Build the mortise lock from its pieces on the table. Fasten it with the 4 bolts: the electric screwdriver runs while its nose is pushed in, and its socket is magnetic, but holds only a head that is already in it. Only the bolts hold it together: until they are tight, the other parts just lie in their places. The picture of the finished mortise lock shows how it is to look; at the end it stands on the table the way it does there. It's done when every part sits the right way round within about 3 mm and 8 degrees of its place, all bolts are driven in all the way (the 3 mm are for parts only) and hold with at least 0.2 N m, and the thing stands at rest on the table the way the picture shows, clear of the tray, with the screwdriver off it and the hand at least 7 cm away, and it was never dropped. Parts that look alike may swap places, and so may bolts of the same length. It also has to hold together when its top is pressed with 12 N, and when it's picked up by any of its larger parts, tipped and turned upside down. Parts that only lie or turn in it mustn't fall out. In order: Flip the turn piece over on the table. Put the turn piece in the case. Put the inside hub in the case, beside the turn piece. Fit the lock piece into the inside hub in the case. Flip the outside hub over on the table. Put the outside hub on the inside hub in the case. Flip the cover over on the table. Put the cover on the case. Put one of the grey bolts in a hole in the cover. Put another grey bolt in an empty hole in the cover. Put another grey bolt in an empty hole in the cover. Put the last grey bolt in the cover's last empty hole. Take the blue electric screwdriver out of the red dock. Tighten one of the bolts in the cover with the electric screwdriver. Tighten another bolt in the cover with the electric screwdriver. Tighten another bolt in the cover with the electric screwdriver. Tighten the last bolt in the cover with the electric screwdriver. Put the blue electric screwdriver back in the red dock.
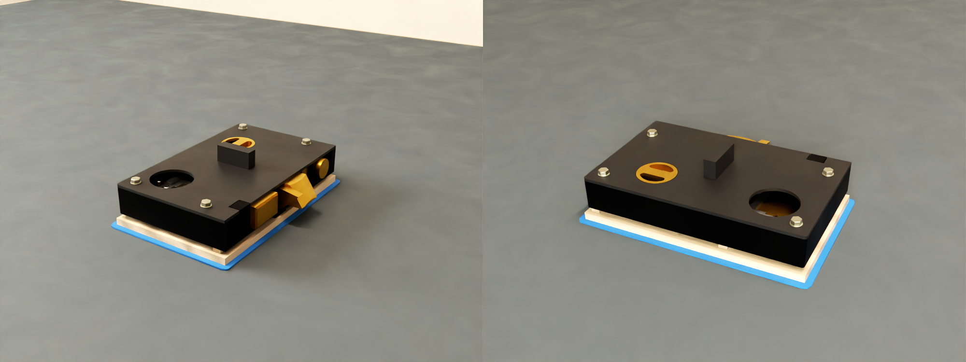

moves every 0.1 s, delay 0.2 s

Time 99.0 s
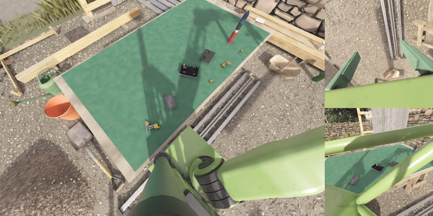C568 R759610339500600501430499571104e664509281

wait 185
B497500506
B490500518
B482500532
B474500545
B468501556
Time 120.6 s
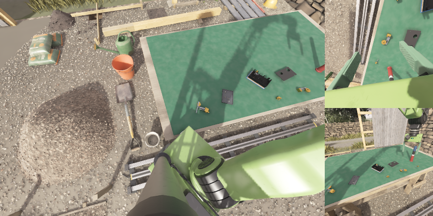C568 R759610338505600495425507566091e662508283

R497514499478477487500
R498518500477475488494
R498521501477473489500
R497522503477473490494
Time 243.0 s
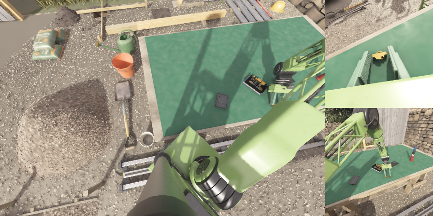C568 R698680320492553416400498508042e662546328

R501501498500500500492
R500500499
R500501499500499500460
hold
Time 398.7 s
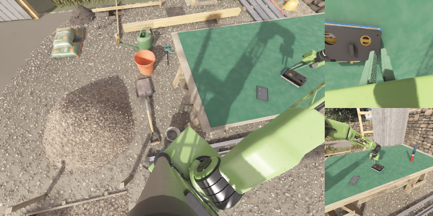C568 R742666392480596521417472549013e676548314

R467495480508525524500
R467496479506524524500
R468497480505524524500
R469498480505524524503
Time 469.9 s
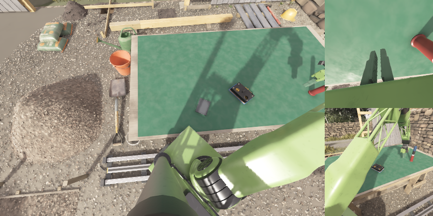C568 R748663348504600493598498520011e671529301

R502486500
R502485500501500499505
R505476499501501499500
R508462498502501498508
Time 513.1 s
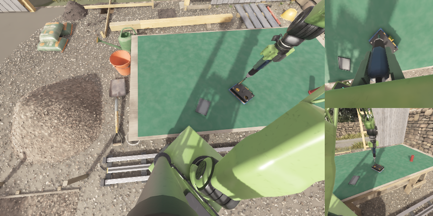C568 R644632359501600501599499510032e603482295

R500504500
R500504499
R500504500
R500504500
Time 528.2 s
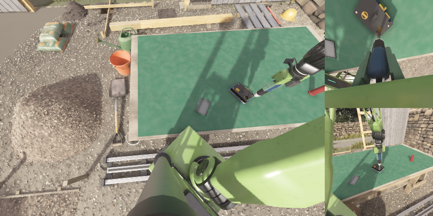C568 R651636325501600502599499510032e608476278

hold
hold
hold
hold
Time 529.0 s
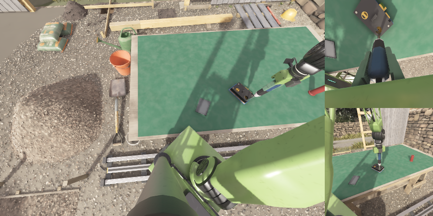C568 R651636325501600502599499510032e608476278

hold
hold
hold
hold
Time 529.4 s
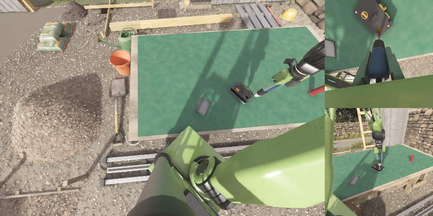C568 R651636325501600502599499510032e608476278

hold
hold
hold
hold
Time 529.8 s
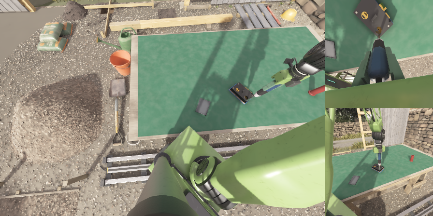C568 R651636325501600502599499510032e608476278

hold
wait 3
R500503500500499499500
R500504500
R500505500
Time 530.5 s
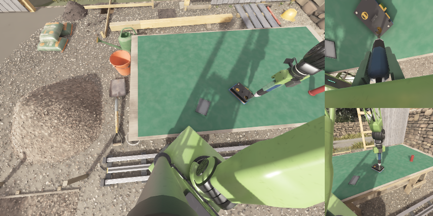C568 R651636325501600502599499511032e608476278

R500504500
hold
hold
hold
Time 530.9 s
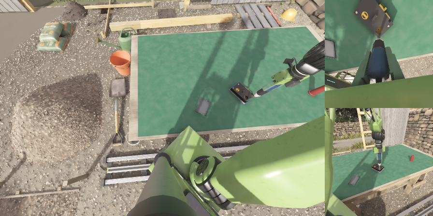C568 R651636325501600502599499511032e608476278

hold
R500504500
hold
hold
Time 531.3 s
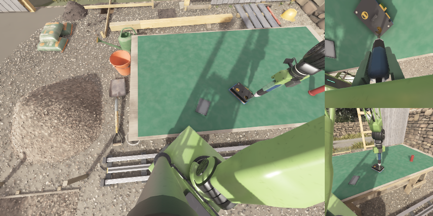C568 R651636325501600502599499511032e608476278

hold
R500502501
R500499500
R500496500
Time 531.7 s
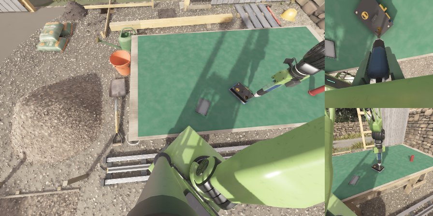C568 R651636325501600503599499511032e608476278

R501495500
R502489500
R503483499500501499500
R512478501500503499500
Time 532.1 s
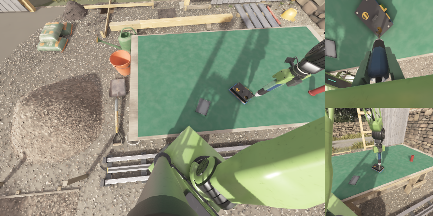C568 R651633325501600503599499511032e607475276

R528477504500506500500
R541479505500509500500
R547483506500509500500
R548486507500509500500
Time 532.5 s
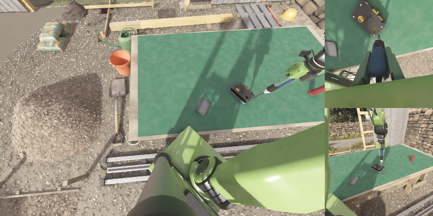C568 R662624327502600502600498502032e608474272

R547486507500509500500
R547488507500508500500
R547489507500508500500
R548491507500508500500
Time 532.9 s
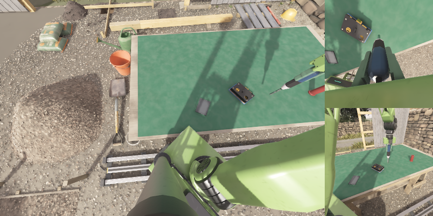C568 R683618329501600502599499489032e618477273

R547492507500507499500
R548493507500507499500
R548494507500508500500
R549495508500507500500
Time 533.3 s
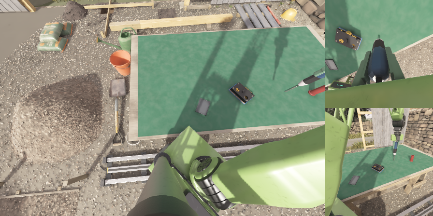C568 R704614332501600501597499477032e629483275

R549493508500507500500
R548492508500507499500
R548494508500506499500
R548495507500506499500
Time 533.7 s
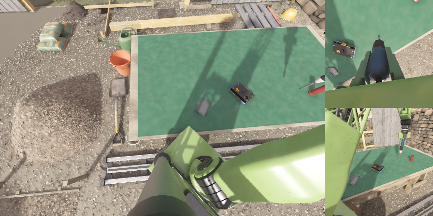C568 R725612336501600501594500467032e642492279

R549497506500506499500
R549498506500506499500
R550499506500506499500
R549499507501506499500
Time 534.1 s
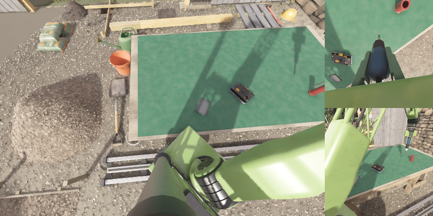C568 R747610339501600501591499458032e656503283

R547500507501506499500
R546503506501506499500
R545505507500506499500
R538506506500505499500
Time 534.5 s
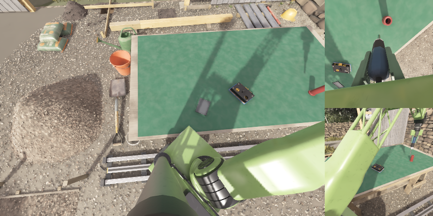C568 R768611342502600501586499450032e671518286

R526507505500504500500
R514504503
hold
R500499500
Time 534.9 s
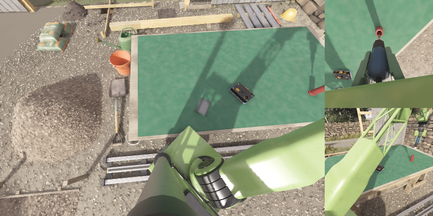C568 R780614344502600501583499445032e680531289

hold
hold
hold
hold
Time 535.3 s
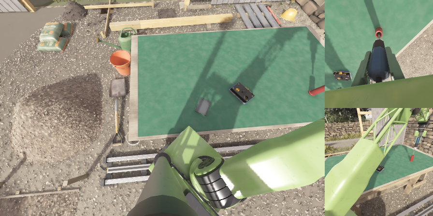C568 R780614344502600501583499445032e680531289

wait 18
R500500500
R500506500
R501513500
R501520500
R500524499
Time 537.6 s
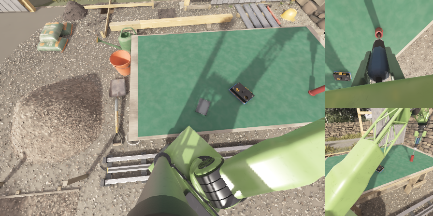C568 R780618344502600501583498445032e681532289

R500526500
R501526501
R500527501
R500525500
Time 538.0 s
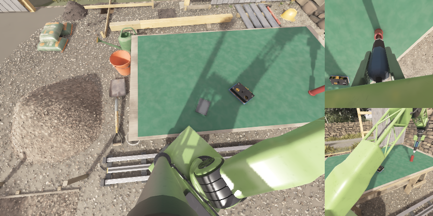C568 R781629344502600501583499445032e683535291

R500520500
R500514500
R499506500
hold
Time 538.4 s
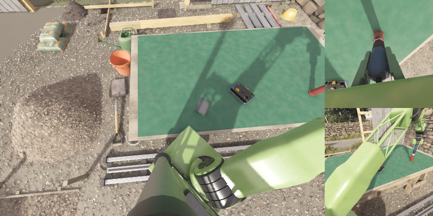C568 R781640344502600501583499445032e685538292

hold
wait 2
R500499500
R500501500
R500503500
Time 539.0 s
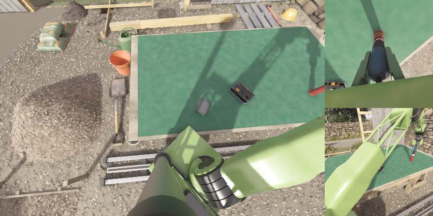C568 R781640345502600501583499445032e685538292

R500503500
R500503500
R501503500
R500499500
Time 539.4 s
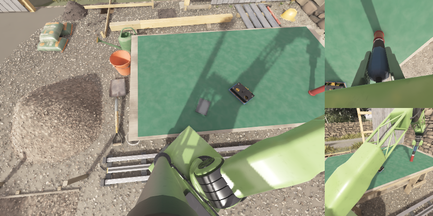C568 R781641345502600501583499445032e685539292

hold
hold
hold
hold
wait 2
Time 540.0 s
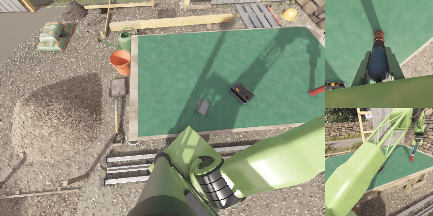C568 R780641345502600501583499445032e685539292

R501500499500500500514
R501500499500500499504
hold
hold
R500500500500500500512
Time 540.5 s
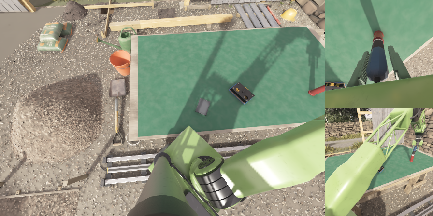C568 R781641344503600501583498445036e685539292

hold
hold
hold
R500497501
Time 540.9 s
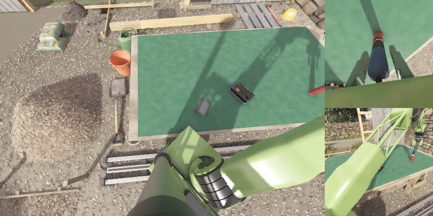C568 R781641344503600501583498445048e685539292

R500487501
R499476501500500500504
R499466500
R500461500500500501506
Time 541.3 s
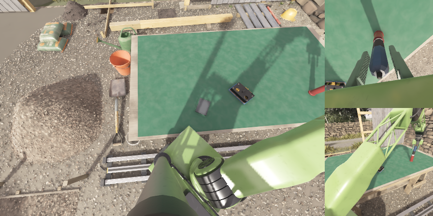C568 R781635345503600501583498445048e684537291

R500460499
R501464499
R500471500
R499483500
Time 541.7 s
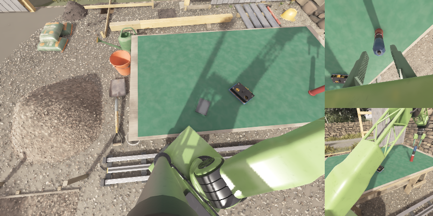C568 R781618344502600501583499445054e681532290

R499493500
R500499500500500500505
hold
R500500500500500500497
